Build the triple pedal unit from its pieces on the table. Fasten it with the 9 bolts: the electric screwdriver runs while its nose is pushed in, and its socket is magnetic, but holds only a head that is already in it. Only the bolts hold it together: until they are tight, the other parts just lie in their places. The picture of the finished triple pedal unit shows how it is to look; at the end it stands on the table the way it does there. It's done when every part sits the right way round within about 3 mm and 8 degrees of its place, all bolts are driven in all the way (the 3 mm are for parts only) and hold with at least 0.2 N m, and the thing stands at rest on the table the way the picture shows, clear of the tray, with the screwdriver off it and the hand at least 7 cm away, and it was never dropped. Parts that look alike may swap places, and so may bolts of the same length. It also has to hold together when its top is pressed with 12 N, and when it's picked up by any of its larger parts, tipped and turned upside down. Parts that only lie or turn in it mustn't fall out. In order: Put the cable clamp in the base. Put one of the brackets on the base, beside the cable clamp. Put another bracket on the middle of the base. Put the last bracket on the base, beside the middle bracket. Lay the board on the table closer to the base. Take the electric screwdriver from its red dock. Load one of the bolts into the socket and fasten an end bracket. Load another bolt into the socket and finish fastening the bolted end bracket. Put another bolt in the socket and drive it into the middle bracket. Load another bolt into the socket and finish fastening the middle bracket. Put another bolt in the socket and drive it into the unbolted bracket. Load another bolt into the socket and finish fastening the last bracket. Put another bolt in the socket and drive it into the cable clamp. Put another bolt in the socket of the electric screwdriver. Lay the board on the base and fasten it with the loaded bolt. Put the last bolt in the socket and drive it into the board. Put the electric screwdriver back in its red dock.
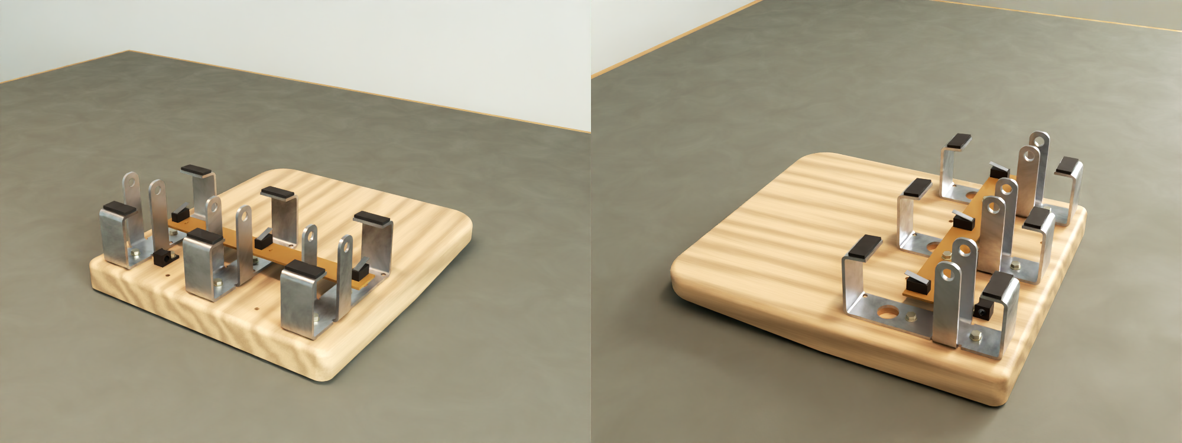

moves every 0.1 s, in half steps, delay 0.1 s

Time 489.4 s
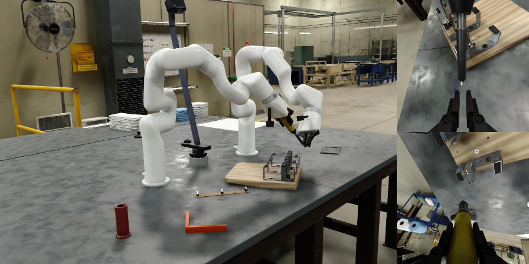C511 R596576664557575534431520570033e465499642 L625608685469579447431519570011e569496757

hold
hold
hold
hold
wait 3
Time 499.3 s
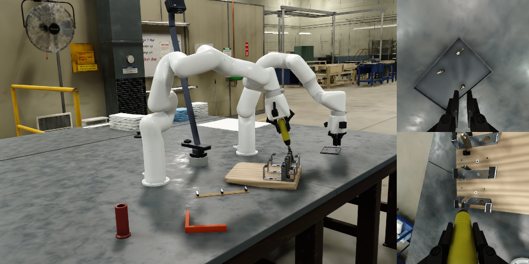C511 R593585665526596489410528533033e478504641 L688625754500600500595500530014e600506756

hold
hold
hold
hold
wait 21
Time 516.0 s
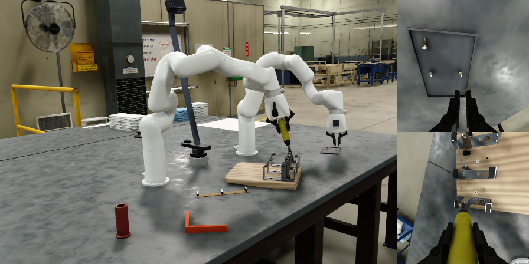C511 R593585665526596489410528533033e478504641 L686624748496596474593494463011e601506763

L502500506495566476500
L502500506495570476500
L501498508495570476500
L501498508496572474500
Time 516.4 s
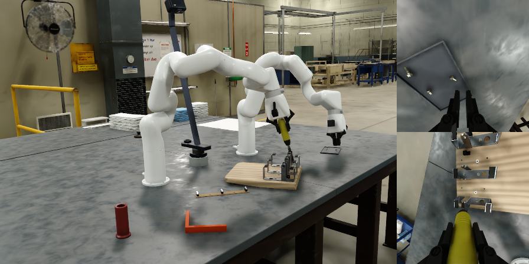C511 R593585665526596489410528533033e478504641 L687624750499596472557477421011e600506765

L500500511498570473505e493498520
L501500508499568475500
L504498509498570473503
L504498509500570472500
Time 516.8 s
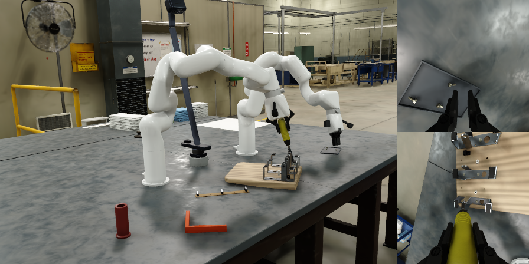C511 R593585665526596489410528533033e478504641 L687624752502595470512470405016e599506769

L502500510501570471500
L501498508502570473500
L500500511502568473500
L502500510502568473500
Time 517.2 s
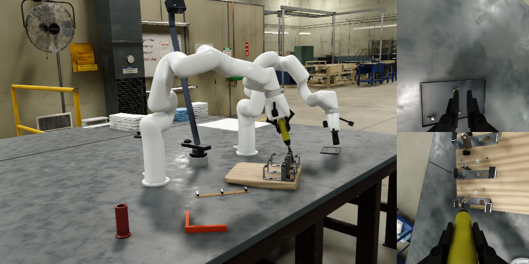C511 R593585665526596489410528533033e478504641 L687624754506595469452476416014e598505771

L500500511504570473500
L503498512504566473500
L500500511503558475500
L501500508503546480500
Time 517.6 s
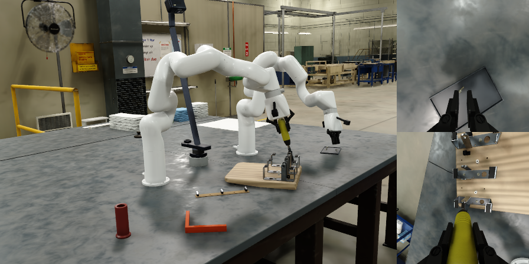C511 R593585665526596489410528533033e478504641 L688624756510594468415491449014e597505774

L500500504503534486500
L501500502501518493500
hold
hold
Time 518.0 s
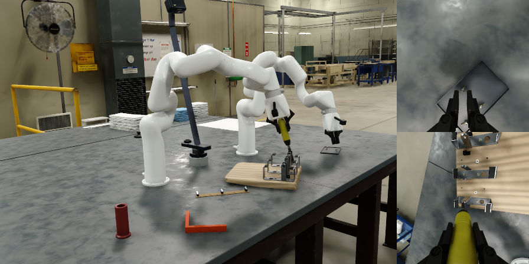C511 R593585665526596489410528533033e478504641 L688624757511594467405500468014e596505776

L500498500500500500500
hold
hold
hold
hold
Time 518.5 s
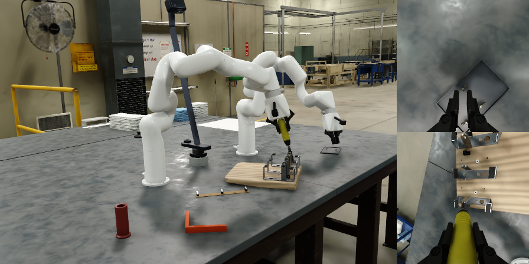C511 R593585665526596489410528533033e478504641 L688624757511594467405500468014e596505776

hold
hold
hold
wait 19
L501506497
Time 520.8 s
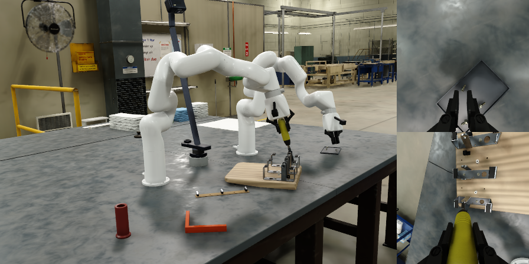C511 R593585665526596489410528533033e478504641 L688624757511594467405500468014e596505776

L501512493500502500500
L503518486
L505522485500504500500
L504524488
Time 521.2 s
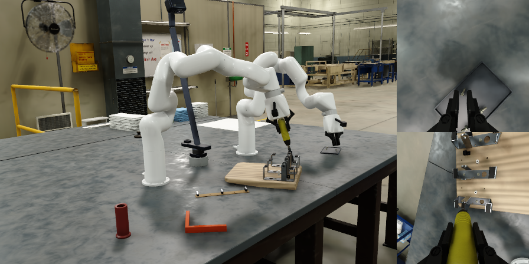C511 R593585665526596489410528533033e478504641 L688626755511594467405500469014e598506776

L502522495
L503516497
L502512499
L500510500
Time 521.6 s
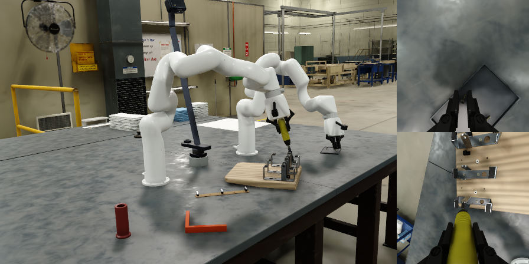C511 R593585665526596489410528533033e478504641 L689631754510594467405500470014e601508777

L499508498
hold
hold
L500500500500500500492
hold
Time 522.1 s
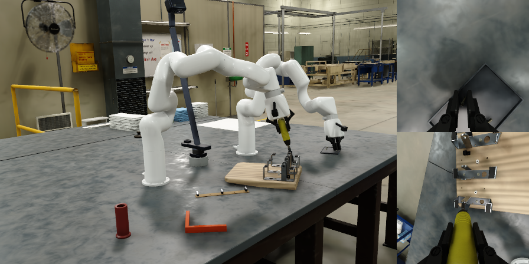C511 R593585665526596489410528533033e478504641 L689632754510594467405500470014e602509777

hold
hold
hold
L500500500500500500497
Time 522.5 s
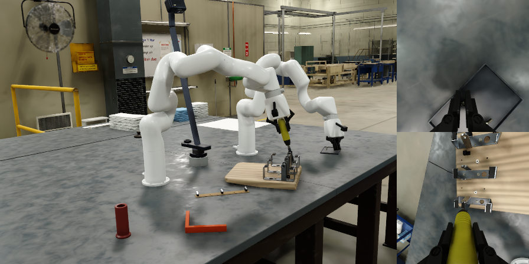C511 R593585665526596489410528533033e478504641 L689632754510594467405500470008e602509777

hold
hold
hold
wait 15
L496498506
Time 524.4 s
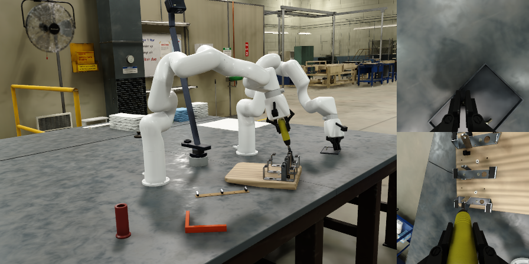C511 R593585665526596489410528533033e478504641 L689632754510594467405500470008e602509777

L493494509
L488494513
L486498512e488494509
L486504512
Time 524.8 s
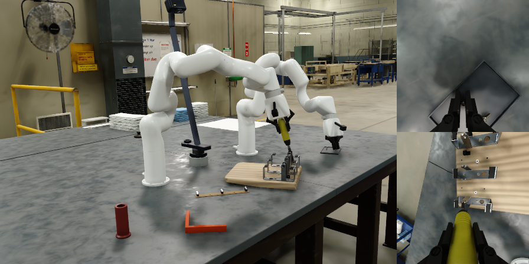C511 R593585665526596489410528533033e478504641 L687631755510594467405500470008e600508777

L493506509500500500506
hold
hold
hold
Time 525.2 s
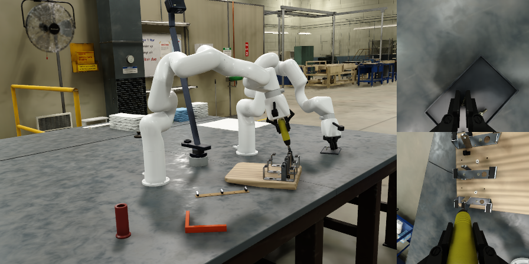C511 R593585665526596489410528533033e478504641 L685632757510594467405500470012e600508779

L500498500
L500486500500498500500
L502472499501496502500
L501474497500486506500
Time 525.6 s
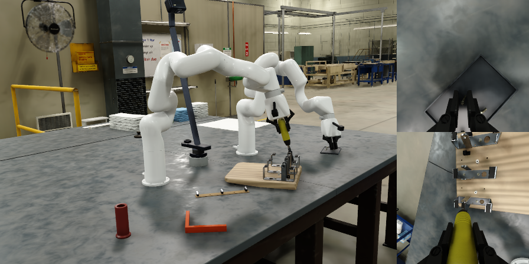C511 R593585665526596489410528533033e478504641 L685631757510594467405499469014e599507779

L498486494500472511500
L496496495502460516500
L497496493501452519500
L495500493502450521500
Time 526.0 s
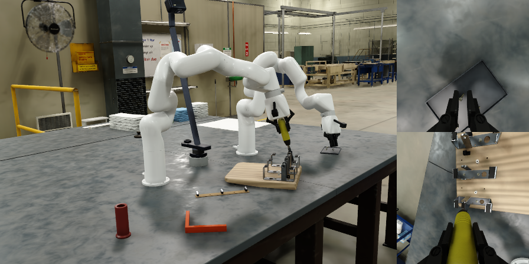C511 R593585665526596489410528533033e478504641 L685627756509595469412493452014e597506775

L496500495504448520500
L499498492503448518500
L499498496503448518500
L497500497505448517500
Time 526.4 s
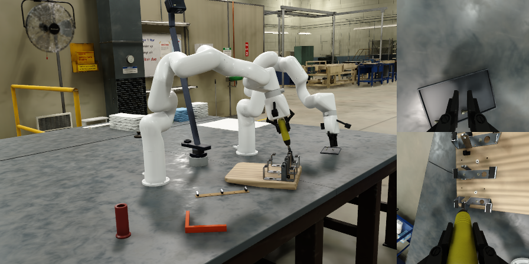C511 R593585665526596489410528533033e478504641 L684627755506596473438483423014e597505771

L499498492505446517500
L497500493504448516500
L499500496506446515503
L498500494507448512503
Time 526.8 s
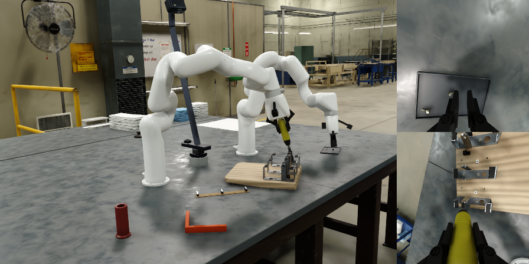C511 R593585665526596489410528533033e478504641 L684627754504597478475479406014e598505768

L498498494507446512497
L496498495507446512500
L499498496506446510500
L500498494506446510500
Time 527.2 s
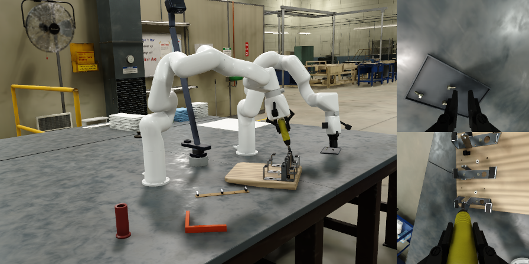C511 R593585665526596489410528533033e478504641 L683627753502599483515483403017e597505765

L499498498508446510500
L500498496507446508500
L499498496509444507500
L500496496509444505500
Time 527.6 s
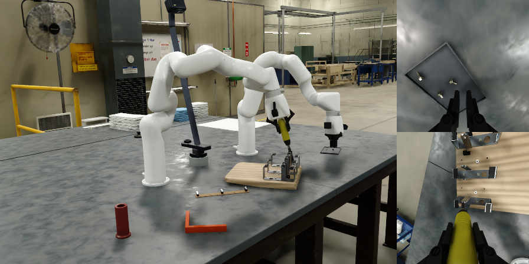C511 R593585665526596489410528533033e478504641 L683627752501599488548489413011e597505762

L500496496508446503500
L501496497508446503500
L500498496508446503500
L501498497507448501500
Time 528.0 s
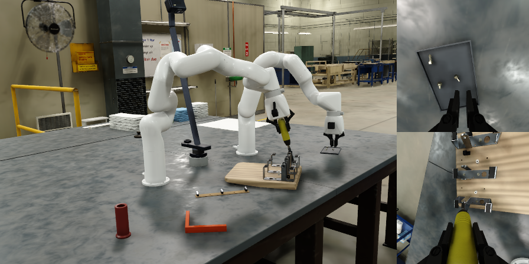C511 R593585665526596489410528533033e478504641 L683626751500600494582496443011e597504759

L500500500507454501500e500500496
L499498498504464500500
L501498497504476500500
L499500498503488501500
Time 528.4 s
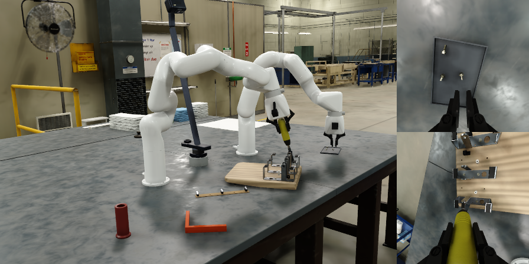C511 R593585665526596489410528533033e478504641 L683625751501600499596499473011e597504757

hold
hold
L500500500500500500500
hold
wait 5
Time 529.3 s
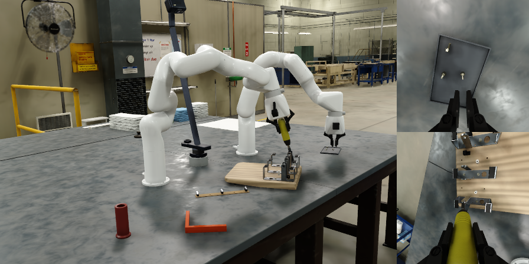C511 R593585665526596489410528533033e478504641 L683625750500600500598500478011e597504757

hold
hold
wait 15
R499498498 L499502503
R498502494 L500508506500498500500
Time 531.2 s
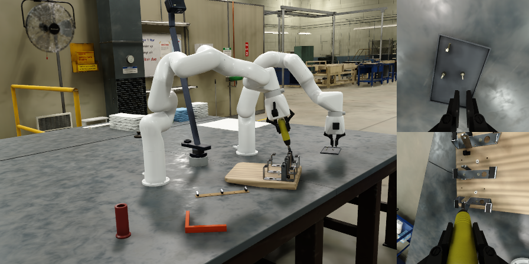C511 R593585665526596489410528533033e478504641 L683625750500600500598500478011e597504757

R498506494 L503514512500496500500
R499508496 L504522516500496500500
R499506498 L507524517500496500500
L502524510500496500500
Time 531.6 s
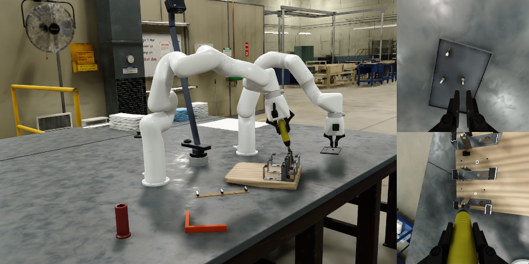C511 R593586665526596489410528533033e477504640 L684628753500600500598500480011e599505757

R500502500 L503516503
L500512500
R499502503 L498510501
R496502501 L500508500
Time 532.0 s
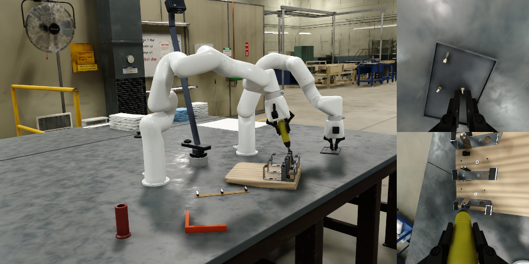C511 R593587664526596489410528533033e478504640 L684632754500600500598500482011e601507757

R494502502 L500506500500500500489
R495502504
hold
R496502501
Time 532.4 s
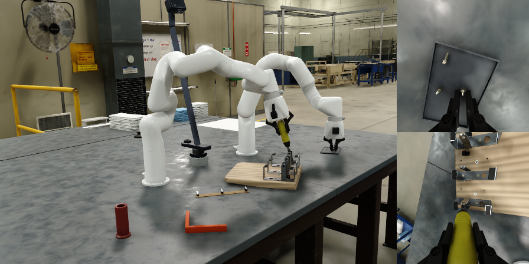C511 R592587665527596489410529533033e477504641 L684633754500600500598500482008e602507757

R501502497501500504500
R510500494502500510500
R522498491504502516500 L500502500
R528498489507502519500
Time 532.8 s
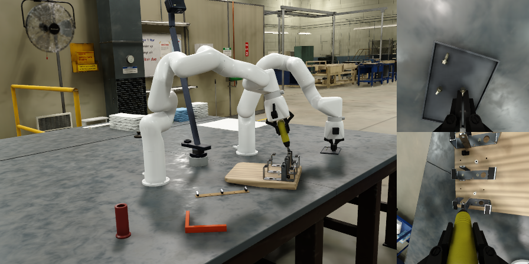C511 R593587665524596490409527533033e479505640 L684633754500600500598500482003e602507756

R532498489508500520500
R534500488509500522500
R530502490508500520500
R522504491506500515500
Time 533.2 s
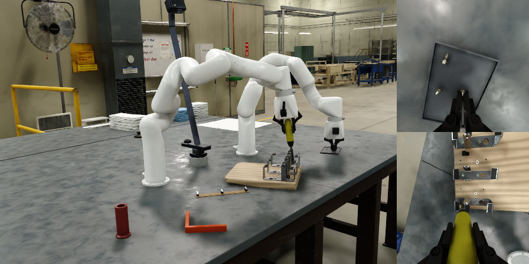C511 R598586663512599494407514535033e490513638 L684633754500600500598500482003e602507756

R515504494503500507500
hold
R502504499500500500500
hold
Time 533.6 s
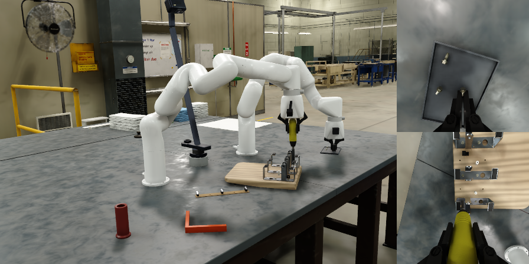C511 R602585661503600497406503535033e497519638 L684633754500600500598500482003e602507756

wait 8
R501500502
R501496502
hold
R502496499
hold
hold
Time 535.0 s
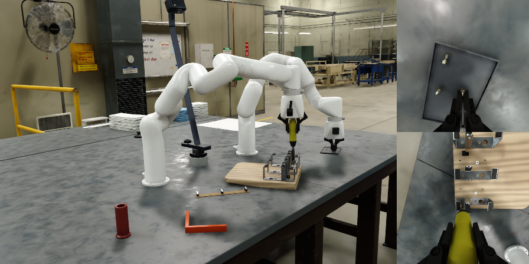C511 R602585661502600497406503535033e497519638 L684633754500600500598500482003e602507756

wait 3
R500498500
R500500500
R500502500
R500502500
R500504500
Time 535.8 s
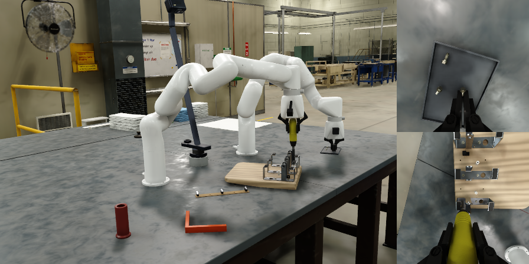C511 R602585661503600497406504535033e497519638 L684633754500600500598500482003e602507756

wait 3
R497504499
R498504501
hold
R501502502
